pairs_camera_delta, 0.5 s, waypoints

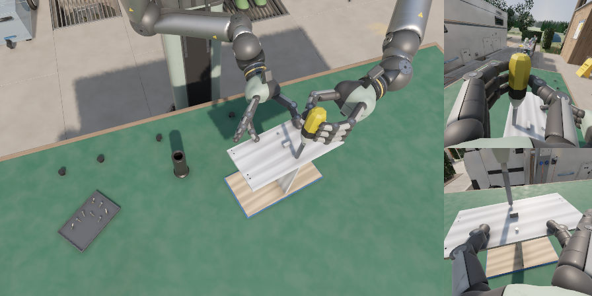R 138 -46 793, 31 94 -16, -94 28 -17, 100, tips 0 -60 145, 23 102 130, 0 57 146, -23 103 129. L 190 -51 635, -83 49 -28, -56 -73 38, 27, tips 0 23 144, 23 -21 147, 0 -21 146, -23 -21 146. Base. Camera 1634, 2 -49 -87

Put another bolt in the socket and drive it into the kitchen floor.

R: position x=+0 y=+0 z=+0 rotation rx=+0.0 ry=+0.0 rz=-0.2 grip=+1 thumb thumb_x=+0 thumb_y=+1 thumb_z=+0 index index_x=+0 index_y=+0 index_z=+0 middle middle_x=+0 middle_y=+0 middle_z=+0 ring ring_x=+0 ring_y=+0 ring_z=+0 | L: position x=+0 y=+1 z=+2 grip=-15 thumb thumb_x=+0 thumb_y=-24 thumb_z=-10 index index_x=+0 index_y=+14 index_z=-5 middle middle_x=+0 middle_y=+13 middle_z=-4 ring ring_x=+0 ring_y=+15 ring_z=-5 | base forward=+0 left=+0 turn_left=+0.0
